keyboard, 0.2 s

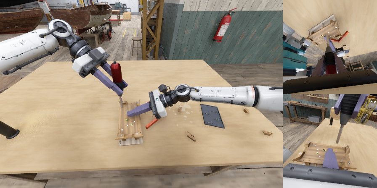R -54 405 292, -89 46 -7, -9 -1 100, 0. L -78 259 312, 68 69 -23, 31 1 95, 36. Base. Camera 1251, 0 68 73, 100 0 0

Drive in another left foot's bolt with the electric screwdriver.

L> a3 f1 w31 x35
